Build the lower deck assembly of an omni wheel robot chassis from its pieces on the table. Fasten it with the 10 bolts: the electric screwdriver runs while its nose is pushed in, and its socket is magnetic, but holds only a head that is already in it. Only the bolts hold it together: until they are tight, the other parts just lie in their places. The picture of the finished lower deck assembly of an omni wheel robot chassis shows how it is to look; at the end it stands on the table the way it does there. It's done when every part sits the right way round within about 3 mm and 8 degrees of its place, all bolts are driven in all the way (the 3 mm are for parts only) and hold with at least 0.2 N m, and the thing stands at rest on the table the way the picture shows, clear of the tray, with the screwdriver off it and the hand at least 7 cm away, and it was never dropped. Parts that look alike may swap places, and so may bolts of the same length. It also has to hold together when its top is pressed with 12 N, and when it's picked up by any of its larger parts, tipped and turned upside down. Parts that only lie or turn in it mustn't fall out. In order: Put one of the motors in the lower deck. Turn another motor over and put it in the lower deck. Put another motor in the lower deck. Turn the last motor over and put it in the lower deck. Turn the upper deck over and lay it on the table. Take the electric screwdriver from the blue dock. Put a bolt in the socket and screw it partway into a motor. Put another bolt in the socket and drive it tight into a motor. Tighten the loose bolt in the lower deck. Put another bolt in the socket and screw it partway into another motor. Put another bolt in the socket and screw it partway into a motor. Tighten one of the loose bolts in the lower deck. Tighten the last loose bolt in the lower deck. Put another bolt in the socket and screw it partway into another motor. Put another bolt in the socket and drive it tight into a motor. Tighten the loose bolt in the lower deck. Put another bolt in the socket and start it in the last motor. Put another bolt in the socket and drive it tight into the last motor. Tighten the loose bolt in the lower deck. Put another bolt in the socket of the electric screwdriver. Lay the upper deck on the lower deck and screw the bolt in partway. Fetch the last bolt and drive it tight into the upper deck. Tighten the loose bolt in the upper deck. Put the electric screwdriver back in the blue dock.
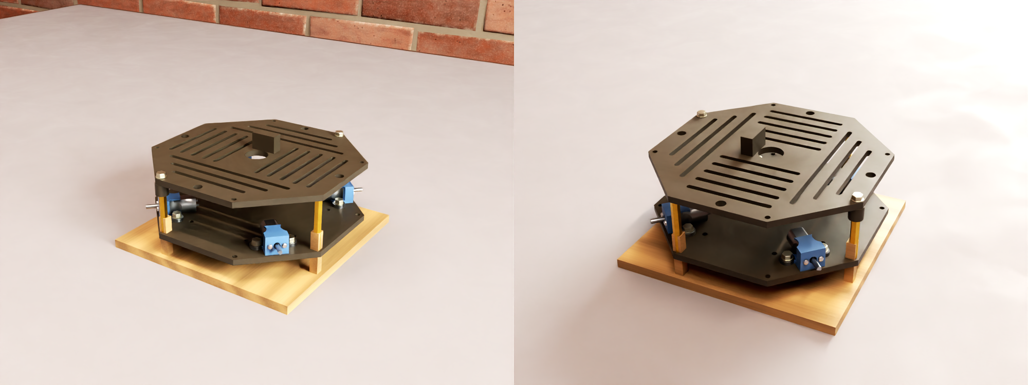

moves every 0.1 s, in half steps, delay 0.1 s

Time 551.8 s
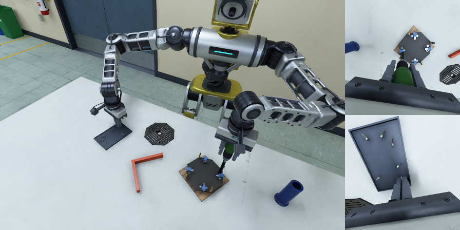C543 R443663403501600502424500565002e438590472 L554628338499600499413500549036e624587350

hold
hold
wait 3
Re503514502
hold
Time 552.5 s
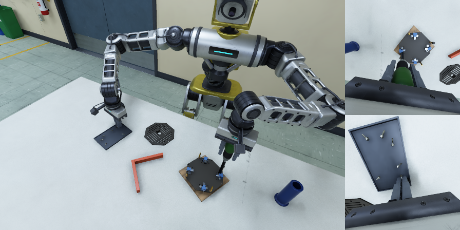C543 R443663403501600502424500565002e438590472 L554628338499600499413500549036e624587350

hold
hold
hold
hold
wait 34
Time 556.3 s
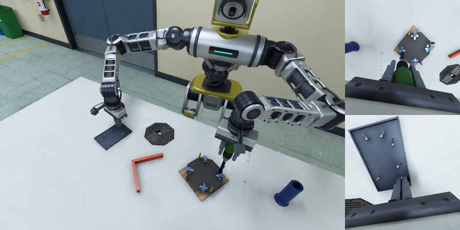C543 R443663403501600502424500565002e438591472 L554628338499600499413500549036e624587350

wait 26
R499494502501498498508
R499476502
R513462489498492496500
R539464470495482490500
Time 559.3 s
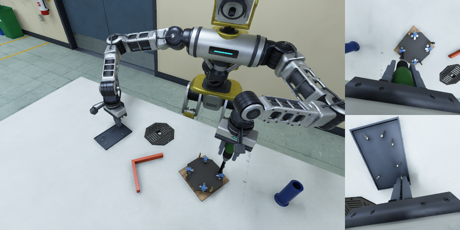C543 R443661404502600502423500564002e438590473 L554628338499600499413500549036e624587350

R564476455491472483500
R581486443487464478500
R589490437483460478500
R592492436479456476500
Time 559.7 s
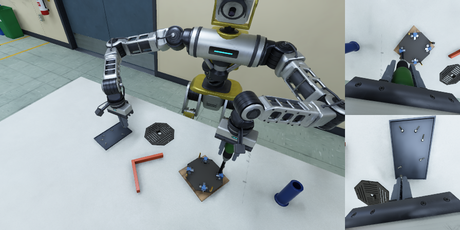C543 R456655395513599497413513547002e439595467 L554628338499600499413500549036e624587350

R592492436475452476500
R592490436469450474500
R594490437463446473500
R594490437458444473500
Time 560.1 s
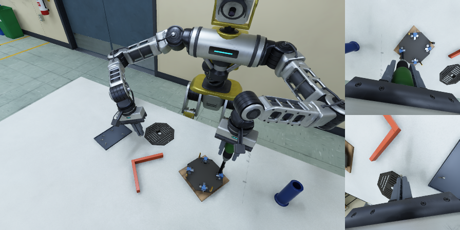C543 R477653380534593488407535508002e442604457 L554628338499600499413500549036e624587350

R592490436453446474500
R593488439447448475500
R593486439445452479500
R589486437444458480500
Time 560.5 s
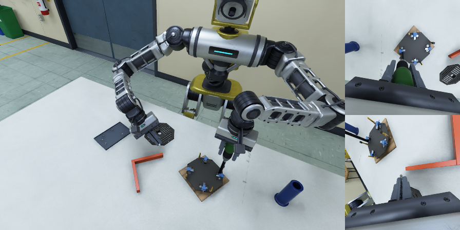C543 R498651366559577477423546456002e447614449 L554628338499600499413500549036e624587350

R589486437445464483500
R588488439448470485500
R589494441452474487500
R587506445455478489500
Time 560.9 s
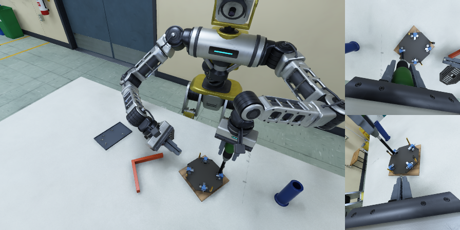C543 R518648352576557469446529421002e458624439 L554628338499600499413500549036e624587350

R582516453460484492500
R575524461465488493500
R556528473474492496500
R530524485488496497500
